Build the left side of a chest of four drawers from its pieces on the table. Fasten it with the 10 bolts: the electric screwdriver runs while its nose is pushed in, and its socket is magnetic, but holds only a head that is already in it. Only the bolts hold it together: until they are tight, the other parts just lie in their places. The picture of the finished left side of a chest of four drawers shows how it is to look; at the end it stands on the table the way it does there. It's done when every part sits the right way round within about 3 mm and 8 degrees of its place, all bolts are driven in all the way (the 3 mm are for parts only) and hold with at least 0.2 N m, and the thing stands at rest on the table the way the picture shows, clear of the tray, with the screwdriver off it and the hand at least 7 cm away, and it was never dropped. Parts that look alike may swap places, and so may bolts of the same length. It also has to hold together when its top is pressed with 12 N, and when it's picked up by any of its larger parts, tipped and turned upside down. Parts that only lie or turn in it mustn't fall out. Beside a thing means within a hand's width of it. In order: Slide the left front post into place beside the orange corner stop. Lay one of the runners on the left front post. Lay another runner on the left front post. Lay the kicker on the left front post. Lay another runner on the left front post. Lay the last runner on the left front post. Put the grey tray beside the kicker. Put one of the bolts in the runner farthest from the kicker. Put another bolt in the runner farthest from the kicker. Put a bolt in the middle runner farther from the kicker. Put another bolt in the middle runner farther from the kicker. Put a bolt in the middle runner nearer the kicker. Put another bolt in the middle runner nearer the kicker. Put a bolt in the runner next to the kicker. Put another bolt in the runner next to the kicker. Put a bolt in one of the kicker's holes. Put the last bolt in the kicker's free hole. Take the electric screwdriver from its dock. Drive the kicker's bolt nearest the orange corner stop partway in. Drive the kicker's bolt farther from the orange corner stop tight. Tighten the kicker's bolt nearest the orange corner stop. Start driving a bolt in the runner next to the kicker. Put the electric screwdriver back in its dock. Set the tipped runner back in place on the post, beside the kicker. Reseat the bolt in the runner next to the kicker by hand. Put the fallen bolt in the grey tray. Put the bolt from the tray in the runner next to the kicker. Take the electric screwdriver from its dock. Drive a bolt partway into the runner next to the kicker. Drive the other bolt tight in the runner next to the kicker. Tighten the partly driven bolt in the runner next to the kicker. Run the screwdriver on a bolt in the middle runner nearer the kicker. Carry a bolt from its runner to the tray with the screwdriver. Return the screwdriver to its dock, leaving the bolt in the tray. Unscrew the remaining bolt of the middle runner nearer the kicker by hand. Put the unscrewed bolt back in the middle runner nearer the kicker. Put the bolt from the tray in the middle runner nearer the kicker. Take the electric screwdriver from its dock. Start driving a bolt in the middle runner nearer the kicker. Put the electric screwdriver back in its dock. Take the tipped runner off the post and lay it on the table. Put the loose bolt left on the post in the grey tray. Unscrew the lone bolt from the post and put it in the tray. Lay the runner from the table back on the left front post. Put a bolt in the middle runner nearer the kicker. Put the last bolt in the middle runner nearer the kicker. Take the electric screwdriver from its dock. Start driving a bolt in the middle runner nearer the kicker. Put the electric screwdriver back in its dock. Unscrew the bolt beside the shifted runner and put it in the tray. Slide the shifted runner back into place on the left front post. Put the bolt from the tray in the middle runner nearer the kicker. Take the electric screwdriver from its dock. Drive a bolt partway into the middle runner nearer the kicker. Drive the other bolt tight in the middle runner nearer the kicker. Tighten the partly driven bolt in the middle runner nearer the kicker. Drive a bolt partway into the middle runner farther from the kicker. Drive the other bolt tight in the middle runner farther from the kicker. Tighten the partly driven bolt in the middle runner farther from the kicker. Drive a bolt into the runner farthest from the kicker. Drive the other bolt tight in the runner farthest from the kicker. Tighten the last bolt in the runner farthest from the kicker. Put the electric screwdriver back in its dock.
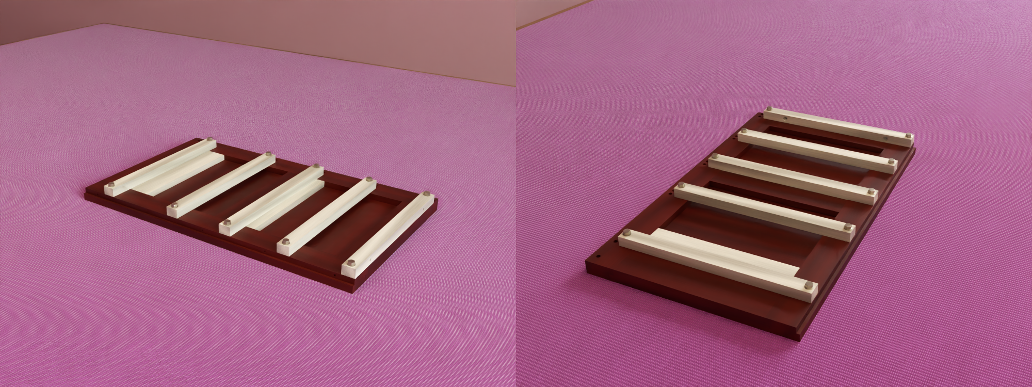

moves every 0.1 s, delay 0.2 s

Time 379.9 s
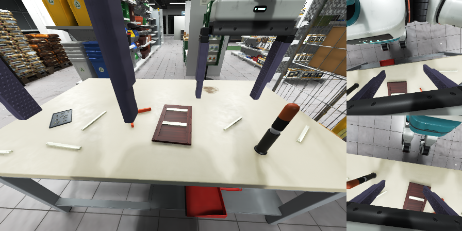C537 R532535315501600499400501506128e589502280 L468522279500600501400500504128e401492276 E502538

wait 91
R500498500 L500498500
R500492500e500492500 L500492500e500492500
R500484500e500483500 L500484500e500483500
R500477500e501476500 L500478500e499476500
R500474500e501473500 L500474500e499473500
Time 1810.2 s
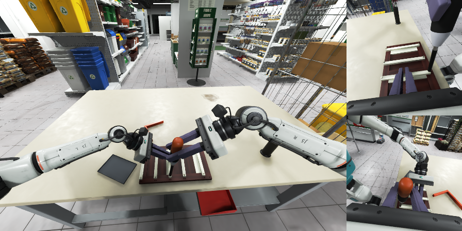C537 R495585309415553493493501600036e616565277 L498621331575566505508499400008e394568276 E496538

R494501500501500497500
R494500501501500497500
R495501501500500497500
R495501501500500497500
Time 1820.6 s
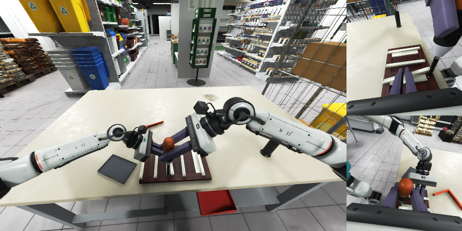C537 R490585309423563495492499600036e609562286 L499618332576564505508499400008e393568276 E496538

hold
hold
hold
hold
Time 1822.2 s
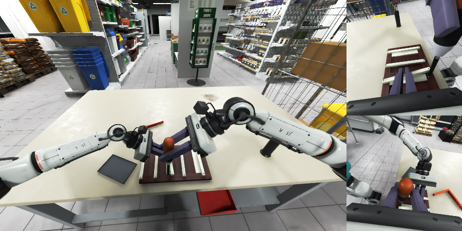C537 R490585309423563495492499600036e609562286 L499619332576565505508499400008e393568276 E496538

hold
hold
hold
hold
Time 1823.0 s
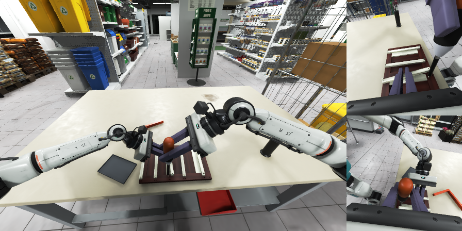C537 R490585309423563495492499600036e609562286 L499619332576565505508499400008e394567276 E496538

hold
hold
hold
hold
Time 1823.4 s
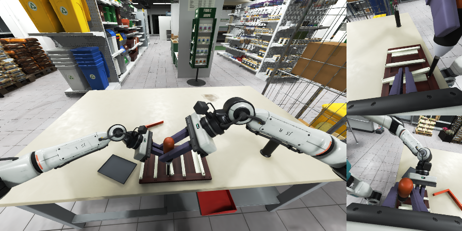C537 R490585309423563495492499600036e609562286 L499619332576565505508499400008e393568276 E496538

hold
hold
hold
hold
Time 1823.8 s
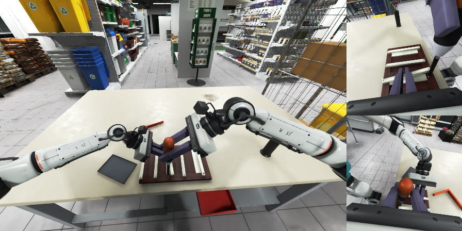C537 R490585309423563495492499600036e609562286 L499619332576565505508499400008e394568276 E496538

hold
hold
hold
hold
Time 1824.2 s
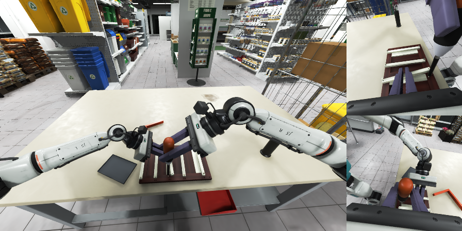C537 R490585309423563495492499600036e609562286 L499619332576565505508499400008e394568276 E496538

hold
hold
hold
hold
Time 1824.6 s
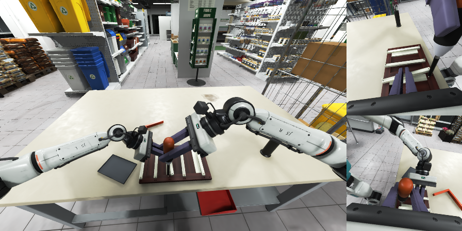C537 R490585309423563495492499600036e609562286 L499619332576565505508499400008e393568276 E496538

hold
hold
hold
hold
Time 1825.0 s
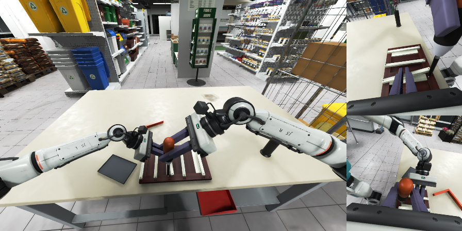C537 R490585309423563495492499600036e609562286 L499619332576565505508499400008e394568276 E496538

hold
hold
hold
hold
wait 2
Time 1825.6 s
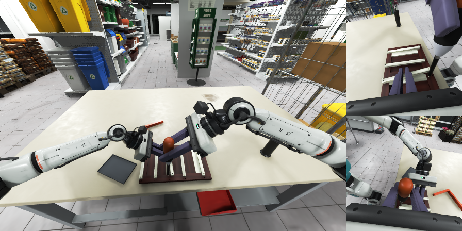C537 R490585309423563495492499600036e609562286 L499619332576565505508499400008e394568276 E496538

hold
hold
hold
hold
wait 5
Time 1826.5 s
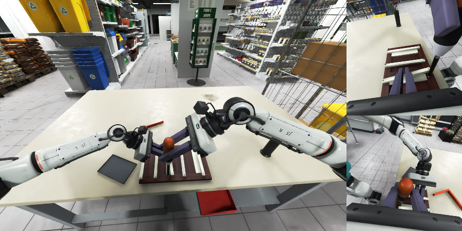C537 R490585309423563494492500600036e609562286 L499619332576565505508499400008e394568276 E496538

hold
hold
hold
hold
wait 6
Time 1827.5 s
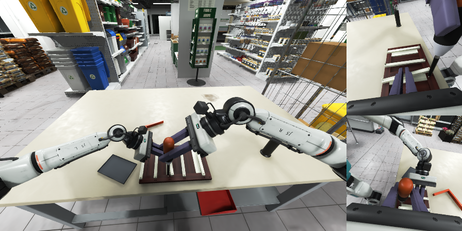C537 R490585309423563494492500600036e609562286 L499619332576565505508499400008e394568276 E496538

hold
hold
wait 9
L498507499
hold
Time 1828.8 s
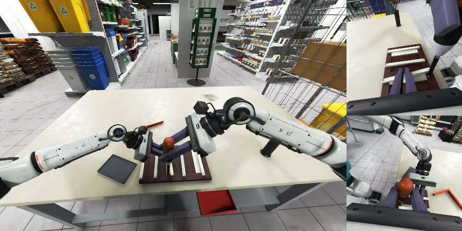C537 R490585309423563494492500600036e609562286 L498619332576565505508499400008e394568276 E496538

hold
hold
hold
hold
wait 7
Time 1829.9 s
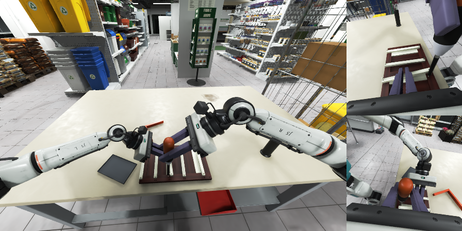C537 R490585309423563494493500600036e609562286 L498619332576565505508499400008e393567276 E496538

hold
hold
hold
hold
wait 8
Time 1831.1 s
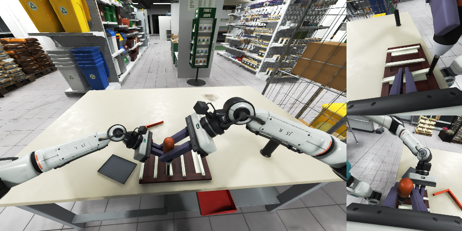C537 R490585309423563494493500600036e609562286 L498619332576565505508499400008e393567276 E496538

hold
hold
hold
hold
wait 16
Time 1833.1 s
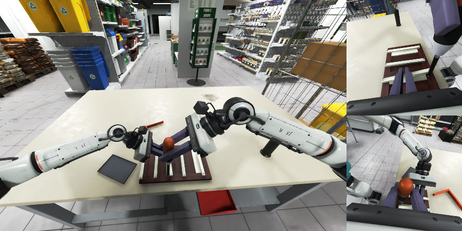C537 R490585309423563494492500600036e609562286 L498619332576565505508499400008e393567276 E496538

hold
hold
hold
hold
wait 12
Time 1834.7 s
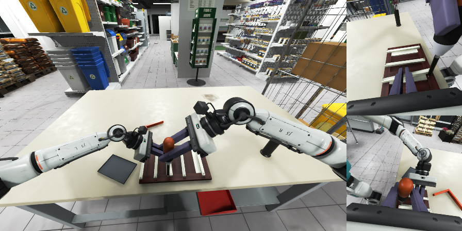C537 R490585309423563494492500600036e609562286 L498619332576565505508499400008e393567276 E496538

hold
hold
hold
hold
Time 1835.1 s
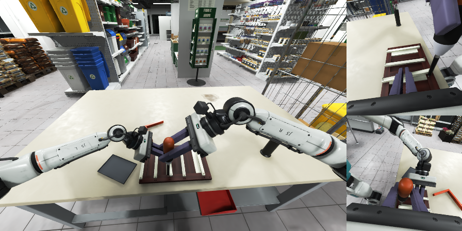C537 R490585309423563494492500600036e609562285 L498619332576565505508499400008e393568276 E496538

hold
hold
hold
hold
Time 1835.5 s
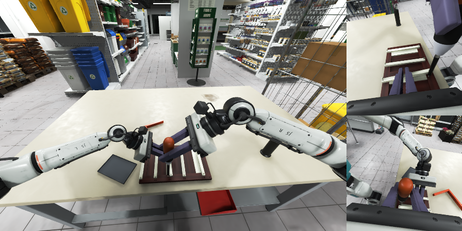C537 R490585309423563494492500600036e609562285 L498620332576565505508499400008e394567276 E496538

hold
hold
hold
hold
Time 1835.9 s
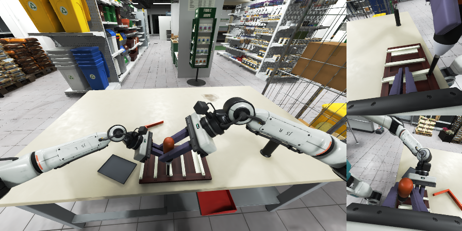C537 R490585309423563494492500600036e609562285 L498620332575566505508499400008e393567276 E496538

hold
hold
hold
hold
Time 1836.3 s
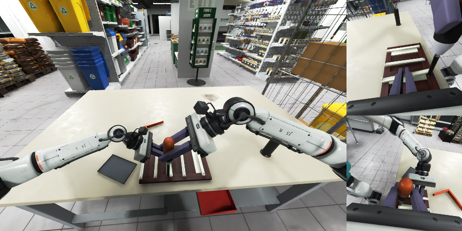C537 R490585309423563494492499600036e609562285 L498620332575566505508499400008e394568276 E496538

hold
hold
hold
hold
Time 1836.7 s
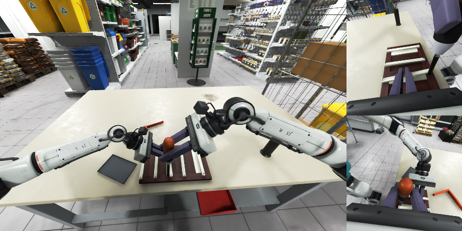C537 R490585309423563494492499600036e609562285 L498620332575565505508499400008e393568276 E496538

hold
hold
hold
hold
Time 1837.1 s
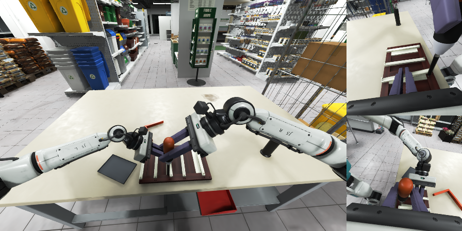C537 R490585309423563494492499600036e609562285 L498620332576565506508499400008e393568276 E496538

hold
hold
hold
hold
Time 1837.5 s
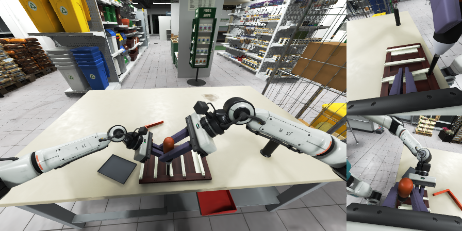C537 R490585309423563494492499600036e609562285 L498620332575566505508499400008e393568276 E496538

hold
hold
hold
hold
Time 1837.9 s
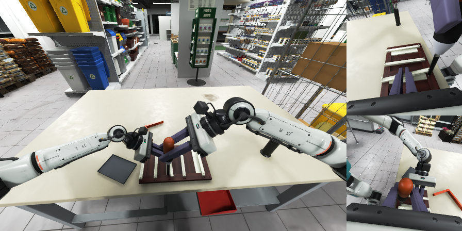C537 R490585309423563494492499600036e609562285 L498620332575565505508499400008e393568276 E496538

hold
hold
hold
hold
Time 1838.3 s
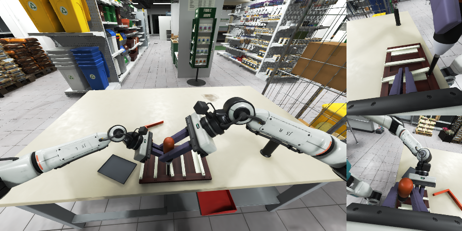C537 R490585309423563494492499600036e609562285 L498620332575566505508499400008e394568276 E496538

hold
hold
hold
hold
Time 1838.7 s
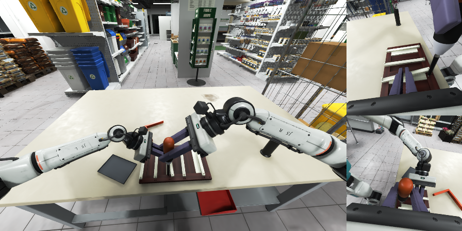C537 R490585309423563494492499600036e609562285 L498620332575565505508499400008e393568276 E496538

hold
hold
hold
hold
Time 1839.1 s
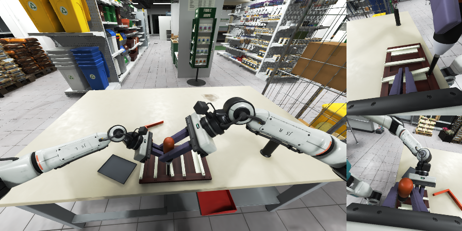C537 R490585309423563494492499600036e609562285 L498620332575565505508499400008e393568276 E496538

hold
hold
hold
hold
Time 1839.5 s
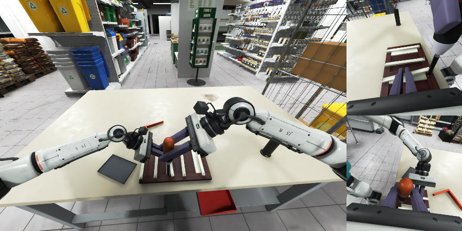C537 R490585309423563494492499600036e609562285 L498620332575565505508499400008e393568276 E496538

hold
hold
hold
hold
